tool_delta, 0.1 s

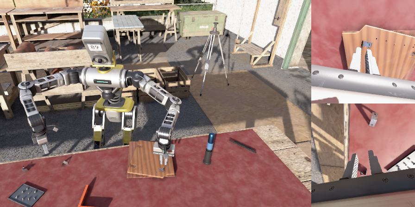R -619 893 919, 0 100 0, 54 0 -84, 26. L 49 923 857, 0 100 1, -98 0 18, 12. Base. Camera 1005, 0 53 85, 100 0 0

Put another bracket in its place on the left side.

R472492508500500546500 L500500482500500500500 B500500500
